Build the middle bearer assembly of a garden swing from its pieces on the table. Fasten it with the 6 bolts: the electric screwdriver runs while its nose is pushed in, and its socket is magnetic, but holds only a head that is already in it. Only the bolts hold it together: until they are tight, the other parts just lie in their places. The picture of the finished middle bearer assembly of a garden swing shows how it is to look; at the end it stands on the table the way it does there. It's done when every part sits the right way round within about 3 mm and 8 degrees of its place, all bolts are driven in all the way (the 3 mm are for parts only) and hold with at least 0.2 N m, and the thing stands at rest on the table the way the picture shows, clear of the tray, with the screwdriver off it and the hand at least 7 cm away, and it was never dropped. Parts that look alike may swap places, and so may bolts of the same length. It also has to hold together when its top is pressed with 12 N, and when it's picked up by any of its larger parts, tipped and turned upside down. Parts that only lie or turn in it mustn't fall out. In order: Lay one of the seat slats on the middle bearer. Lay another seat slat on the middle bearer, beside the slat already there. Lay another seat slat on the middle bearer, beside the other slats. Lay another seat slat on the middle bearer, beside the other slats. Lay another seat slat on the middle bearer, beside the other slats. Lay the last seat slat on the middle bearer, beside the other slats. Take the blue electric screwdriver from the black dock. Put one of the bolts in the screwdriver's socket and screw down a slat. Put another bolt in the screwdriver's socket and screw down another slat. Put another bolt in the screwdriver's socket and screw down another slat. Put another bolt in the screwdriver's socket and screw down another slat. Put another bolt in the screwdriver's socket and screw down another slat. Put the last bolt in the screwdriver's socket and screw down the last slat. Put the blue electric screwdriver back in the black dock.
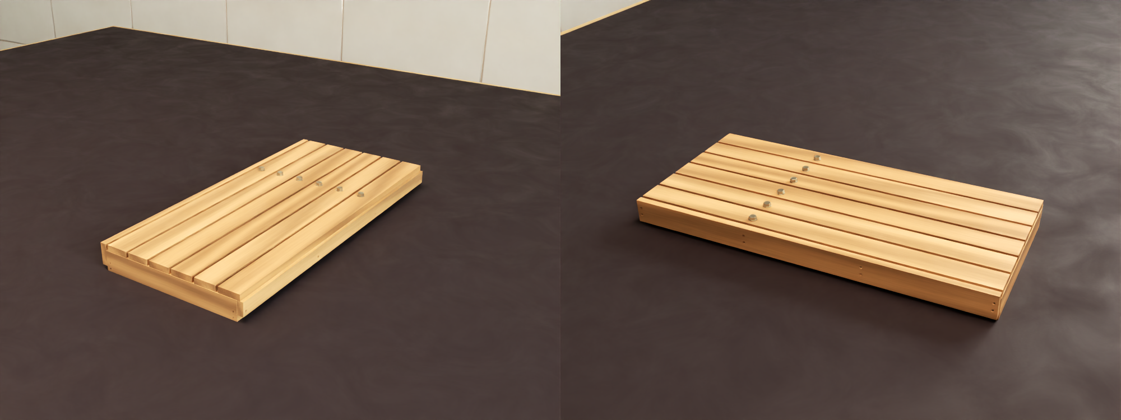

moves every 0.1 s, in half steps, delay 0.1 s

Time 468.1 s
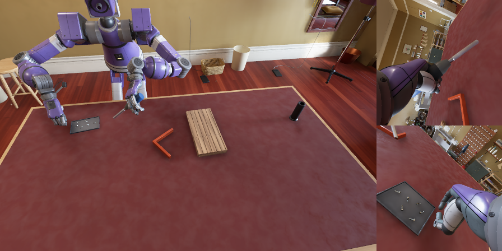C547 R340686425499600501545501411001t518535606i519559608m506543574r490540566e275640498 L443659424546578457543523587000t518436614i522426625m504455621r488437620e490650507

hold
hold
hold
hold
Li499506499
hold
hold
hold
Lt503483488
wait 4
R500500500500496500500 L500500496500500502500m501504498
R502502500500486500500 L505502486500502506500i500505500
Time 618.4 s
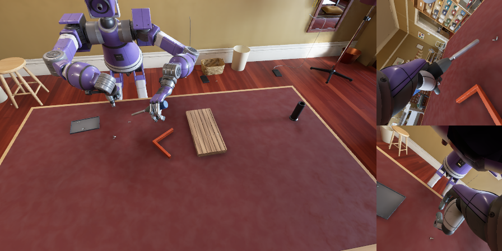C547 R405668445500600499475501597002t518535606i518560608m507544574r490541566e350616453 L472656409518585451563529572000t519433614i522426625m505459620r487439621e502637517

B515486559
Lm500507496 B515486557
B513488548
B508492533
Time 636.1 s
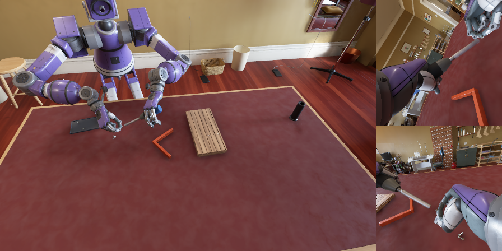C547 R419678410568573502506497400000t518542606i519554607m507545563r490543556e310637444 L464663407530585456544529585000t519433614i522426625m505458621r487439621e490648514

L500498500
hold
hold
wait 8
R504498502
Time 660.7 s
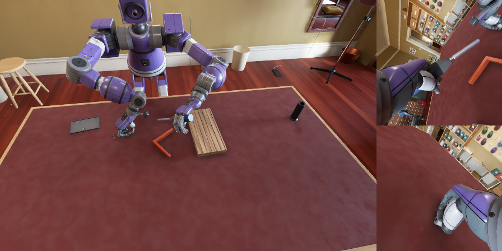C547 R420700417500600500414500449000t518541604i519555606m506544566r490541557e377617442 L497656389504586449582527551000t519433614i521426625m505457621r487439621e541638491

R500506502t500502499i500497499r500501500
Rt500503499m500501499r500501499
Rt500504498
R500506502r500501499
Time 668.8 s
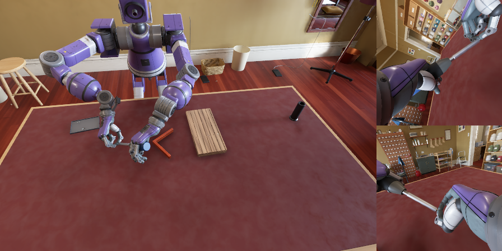C547 R423676383557574464450497413000t518541605i519554607m506545563r490543556e345617453 L456663358503586449582527551000t519433615i522425625m505457621r487439621e500635462

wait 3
Rt501504498
R500500498504496496500
R500500498510492493500
R500500498517488491500
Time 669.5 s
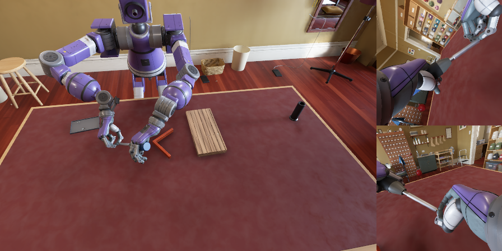C547 R424676383560573467452500412000t518541605i519554607m506545563r490543556e345617453 L456663358503586449582527551000t519433615i521425625m505457621r487439621e500635462

R500502498521484488500
R500500498523482486500
R500500498523482486500
R500500498523484486500
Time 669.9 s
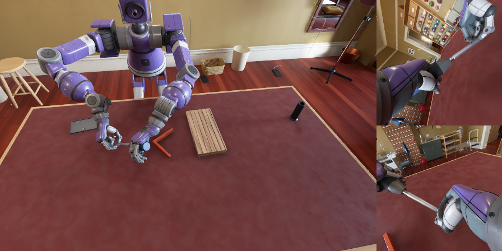C547 R424676383569571486464518409000t518541605i519554607m506545563r490543556e343614454 L456663358503586449582527550000t519433615i522426625m505457621r487439621e500635462

R500498498523484486500
R500498498519486489500
R500498498515488491500e504506498
R500498500510494493500
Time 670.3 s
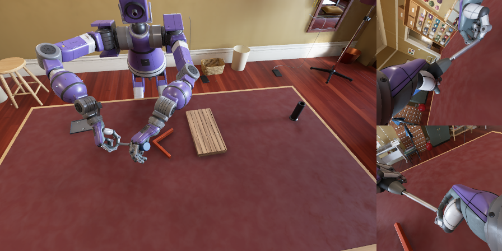C547 R424676383576565505476535409000t518541605i519554607m506545563r490543556e344608454 L456663358503586449582527551000t519433615i521425625m505457621r487439621e500635462

R500500500
hold
hold
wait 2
R500498500500498500500
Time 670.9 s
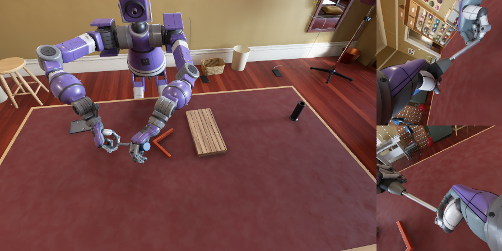C547 R424676383578563508478538410000t518541605i519554607m506545563r490543556e344610454 L456663358503586449582527551000t519433615i521425625m505457621r487439621e499634462

R500498500504496498500
R500500498510492495500
R500500498515488491500
R500500500521486488500 Li500510499
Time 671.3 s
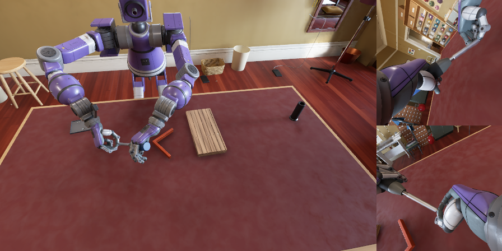C547 R424676383578561512482541411000t518541605i519554607m506545563r490543556e344613454 L456663358503586449582527551000t519433615i521425625m505457621r487439621e499634462

R500500500523484486500
R500502498523482484500
R500502498523482484500
R502502500523482486500
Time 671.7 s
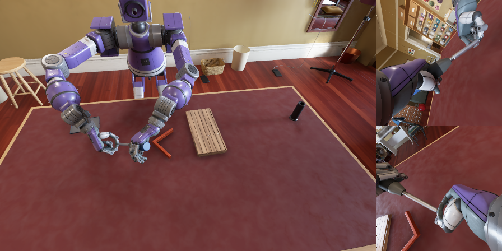C547 R424675383582549531497557418000t518541605i519554607m506545563r490543556e347622452 L456663358503586449582527551000t519433615i522425625m505457621r487439621e499634462

R502500500519484489500
R502502500515488491500
R500502500510494495500
R500500500504498498500
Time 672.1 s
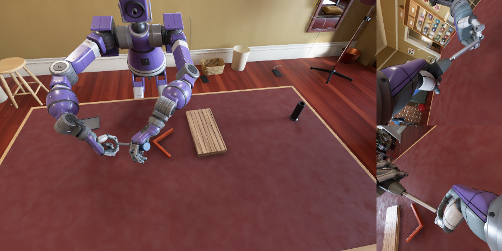C547 R424675384581536546512567427000t518541605i519554607m506545563r490543556e356627449 L456663358503586449582527551000t519433615i522426625m505457621r487439621e499634462

hold
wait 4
R500500500
R500502500
hold
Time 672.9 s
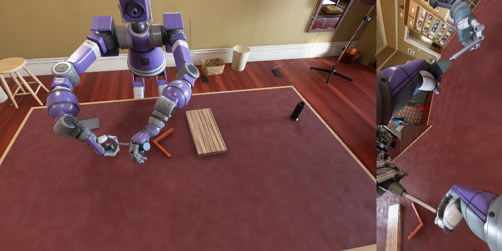C547 R424675384581534548513569428000t518541605i519554607m506545563r490543556e357628449 L456663358503586449582527550000t519433615i522426625m505457621r487439621e499634462

R500500498
hold
R500496502
R500496504
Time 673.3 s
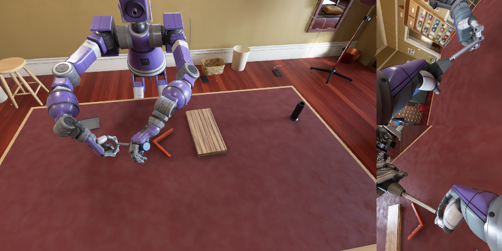C547 R424675383581534548513569428000t518541605i519554607m506545563r490543556e357628448 L456663358503586449582527551000t519433615i522425625m505457621r487439621e499634462

R500498504
hold
R502502500
R502502500498500502500
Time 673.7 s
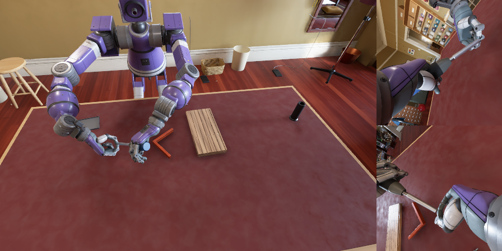C547 R424675384581534548513569428000t518541605i519554607m506545563r490543556e356628449 L456663358503586449582527550000t519433615i522426625m505457621r487439621e499634462

R500502498496502502500
R498498498492506505500
R500498500485512509500
R500496502479516514500
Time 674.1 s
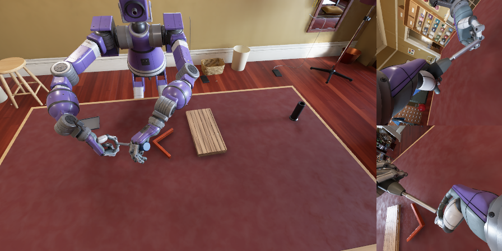C547 R424675383581537545510567426000t518541605i519554607m506545563r490543556e355627449 L456663358503586449582527551000t519433615i522425625m505457621r487439621e499634462

R500496502477516516500e461462513
R502496500477518516500
R502496502475518516500
R502496502475516514500
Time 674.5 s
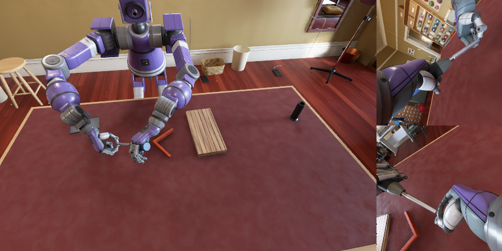C547 R424676383581553527493553416000t518541605i519554607m506545563r490543556e346620452 L456663358503586449582527551000t519433615i522425625m505457621r487439621e500635462

R500498502479516512500
R502498502485512509500e506452500
R502498502492506505500t501505498i501495497
hold
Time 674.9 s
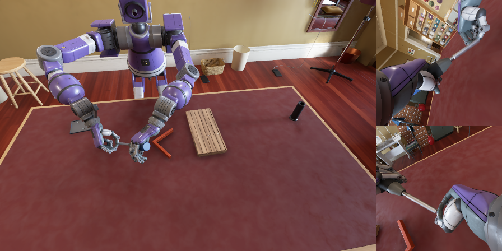C547 R424676383577563509480538410000t518541605i519554607m506545563r490543556e345609453 L456663358503586449582527551000t519433615i522426625m505457621r487439621e500635462

hold
Lt503473478
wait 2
R500500500498502502500
R500500500494506504500e500496500
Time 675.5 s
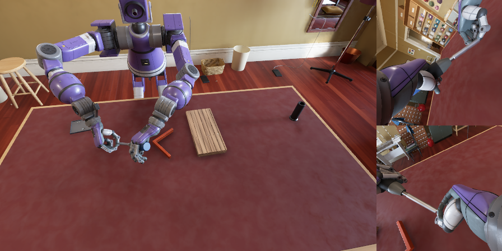C547 R424676383577563508479537410000t518542606i519554607m506545563r490543556e345608453 L456663358503586449582527551000t519433615i522425625m505457621r487439621e500635462

R502500502489510509500e496502502 Le502498500
R500498502483514513500
R500496500477516514500
R500500502477516514500
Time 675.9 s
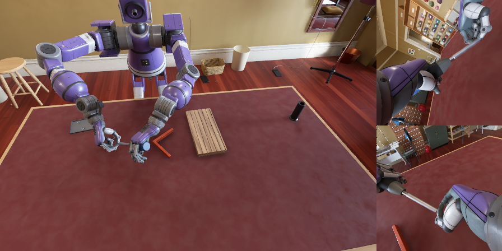C547 R424675383573568497471528409000t518542606i519554607m506545563r490543556e344608454 L456662358503586449582527550000t519433615i522425625m505457621r487439621e500634462

R502498502477516514500
R502498502475518514500
R502498502477516512500
R502498502483514509500
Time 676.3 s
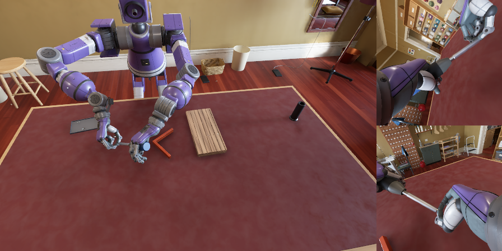C547 R423676382564573476457508410000t518542606i519554607m506545563r490543556e344614454 L456663358503586449582527550000t519433615i522425625m505457621r487439621e500634462

R504498502488510507500
hold
R502500500
hold
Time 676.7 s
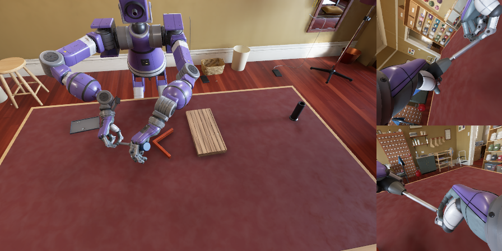C547 R424675382558573464450497413000t518542606i519554607m506545563r490543556e345616453 L456663358503586449582527551000t519433615i522426625m505457621r487439621e500634462

hold
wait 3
R496502502e500496500
R492508505
R487512509500500502500
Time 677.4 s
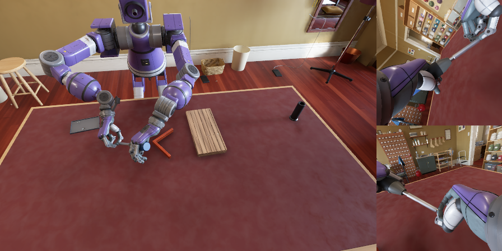C547 R423676383558573464451497413000t518542606i519554607m506545563r490543556e345616453 L456663358503586449582527550000t519433615i522425625m505457621r487439621e500634462

R485512511
R491508509 L502498500500498500500
R496506502
L500498500500500500500
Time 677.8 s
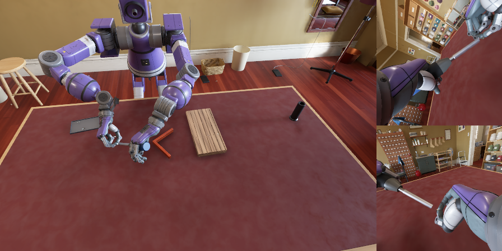C547 R421678384558574464451497413000t518542606i519554607m506545563r490543556e343617454 L456663358504586449582527551000t519433615i522425625m505457621r487439621e500635462

R500500500
hold
hold
hold
hold
hold
hold
hold
hold
hold
hold
hold
hold
hold
hold
hold
hold
Lm500505498
hold
Lm500506497
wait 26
L502498502
R507502510498496504500 L512496501
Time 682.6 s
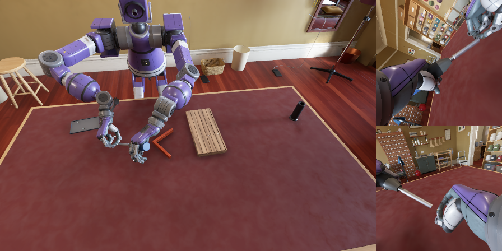C547 R421678384558574464451497413000t518542606i519554607m506545563r490543556e343617454 L456663358504586449582527551000t519433615i522425625m505457621r487439621e500635462

R516504521499492510500 L524496502m500507496
R529508536499486520500e519488489 L542494503
R542512549498480526500 L562492503
R550516554498478528500e541486479 L578490502m500506497
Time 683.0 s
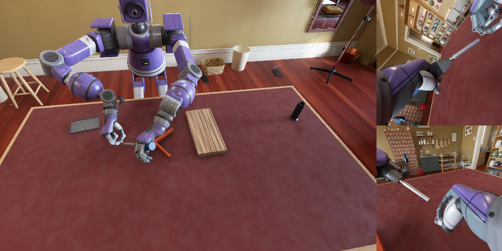C547 R425680390552579468458491410000t518542606i519554607m506545563r490543556e345616453 L463662358504586449582526551000t519433615i522425625m505458621r487439621e503635463

R554520554500476530500 L588490501
R552520554502476530500t502505497 L590488503
R552520558504476528500e555486478 L591490507
R554518556504474528500 L583490508
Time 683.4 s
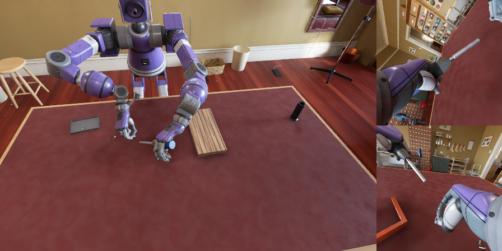C547 R436684403538589477478484404000t518542606i519553607m506545563r490543556e355614448 L483660359504586449582527551000t519433615i522425625m505457621r487439621e510633465

R552516550504474528500 L569492507
R550518552506472528500e561482485 L552492504
R548518553508472525500 L536496503
R548518555510472523500 L518496503
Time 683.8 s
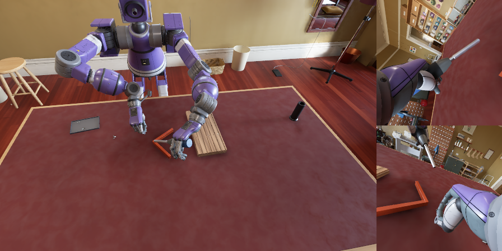C547 R447688415522596486502485401000t519542606i519553607m506545563r490543556e368611444 L497659360504586449582527551000t519433615i522425625m505457621r487439621e515632467

R548522559510472523500e568488493
R550520556510472523500
R550518552510474521500
R539518539509480515500e536524497
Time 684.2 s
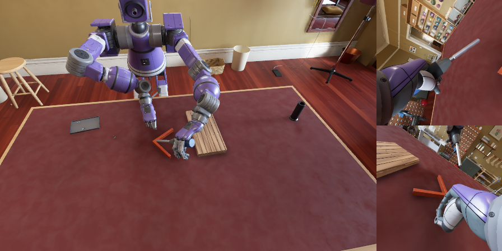C547 R457693428506600496525495403000t519542606i519553607m506545563r490543556e382608442 L498659360504586449582526551000t519433615i522425625m505457621r487439621e515631467

R522524522507488510500t500505497e512542497
R509522509e500540500
R504518504500498500500
R500514502e496522500
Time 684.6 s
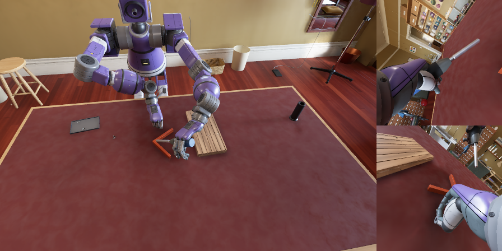C547 R462698432500600500532500405000t519542606i519553607m506545563r490543556e387614442 L498659360504586449582526551000t519433615i522425625m505457621r487439621e515631467

hold
Rt500502499i500497499m500500501
Rm500500502r500499502
Rm500499503
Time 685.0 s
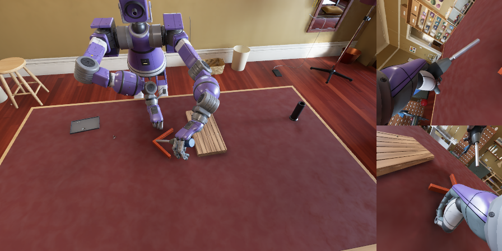C547 R462699432500600500533500405000t518541605i519554607m506545563r490543556e387617442 L498659360504586449582526551000t519433615i522425625m505457621r487439621e515631467

Ri501498499m500500502
Rt500501500i500499500m500500499r500500499
Rt500499500i500501500r500501498
hold
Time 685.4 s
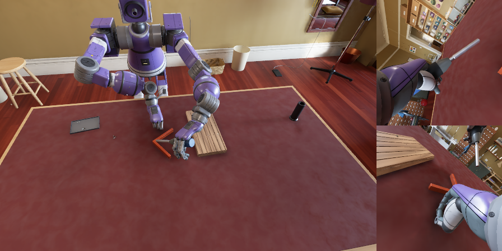C547 R462699432500600500533500405000t518541606i519554607m507545564r490542557e387617442 L498659360504586449582526551000t519433615i522425625m505457621r487439621e515631467

Rt500498500i500502500
Rt500497500i499503500
R500500500t500496500i499504500
Rm500500502r500499502
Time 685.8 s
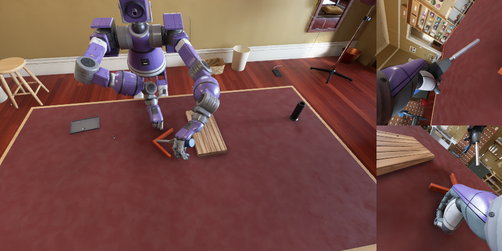C547 R462699432500600500533500405000t518538606i519557607m507544563r490543556e387617442 L498659360504586449582526551000t519433615i522425625m505457621r487439621e515631467

hold
hold
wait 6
R500496500t500499500m500499504r500499504
R500486500i500500501m500500506r500499505
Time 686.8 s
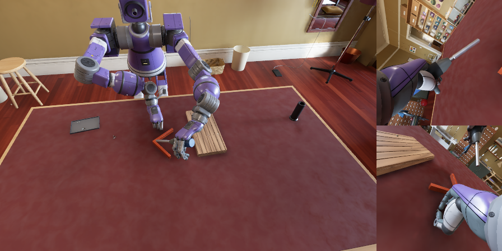C547 R462699432500600500533500405000t518536606i518559607m507544565r490542558e387617442 L498659360504586449582526551000t519433615i522425625m505457621r487439621e515631467

R496478498t500499501m500500506r500499505
R484472499t500499501i500500501m500500505r500499504
R474472502m500500502r500499503
R474476500m500500502
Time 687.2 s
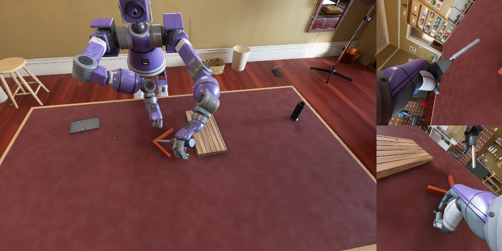C547 R460695432501600500533500406002t518535606i518559608m507544572r490541564e384615442 L498659360504586449582527551000t519433615i522425625m505457621r487439621e515631467

R480484499r500500501
R490492499
hold
hold
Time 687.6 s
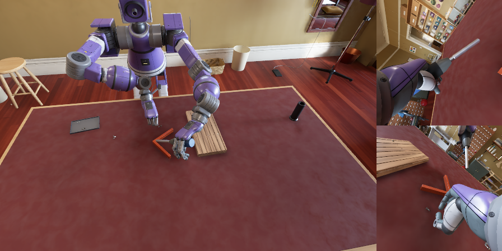C547 R456691432501600500533500405002t518534607i518559608m507544574r490540566e379612442 L498659360504586449582527551000t519433615i522425625m505457621r487439621e515631467

hold
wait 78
L494498500
L482498501
L464498501t504473478
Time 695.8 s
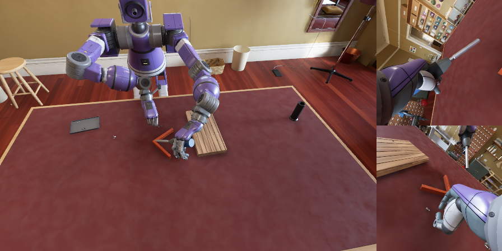C547 R456691432500600500533500405002t518534607i518559608m507544574r490540566e379612442 L497659360504586449582527551000t519433615i522425625m505457621r487439621e515631467

L448498498
L428496497
L415496496e481504491
Re504494500 L410498497
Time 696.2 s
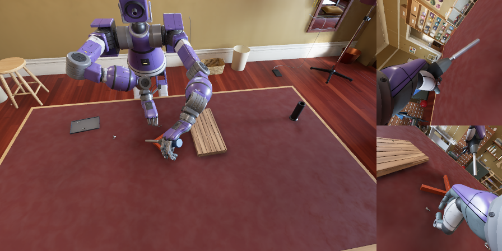C547 R456691432500600500533500405002t518534607i518559608m507544574r490540566e379612442 L484659359504586449582526551000t519433615i522425625m505457621r487439621e513633467

L409498495
L417496494
L426496498t503473478
L440496498
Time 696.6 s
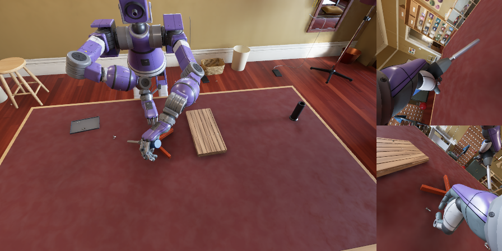C547 R456691432500600500533500406002t518534607i518559608m507544574r490540566e380611442 L465659358504586449582526551000t519433615i522425625m505457621r487439621e506633463

L458498499
R500494500 L476500502
R500482502
R494466500 L496498502500500502500
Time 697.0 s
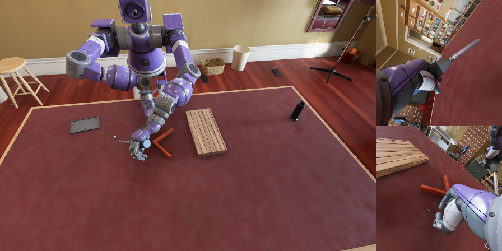C547 R456690432500600500533500405002t518534607i518559608m507544574r490540566e380611442 L457659358504586449582526551000t519433615i522425625m505457621r487439621e501633462

R478454496
R457448493500500502500e453458512 L500498500
R439446492500502502500 L500498500500500500500e502494500
R435444491e428456523
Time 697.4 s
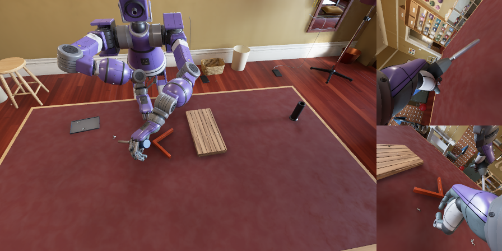C547 R449679431500600500532500405002t518535607i518559608m507544574r490540566e373604444 L457658358504586448582527551000t519433615i522425625m505457621r487439621e500633462

R443452494 Le504506500
R455454493
R470472498
R482486499
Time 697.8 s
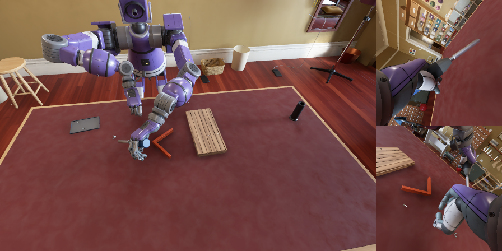C547 R438670429500600500532500405002t518535607i518559608m507544574r490540566e359596449 L457659358504586448582527551000t519433615i522425625m505457621r487439621e501633462

hold
R498498500
hold
hold
hold
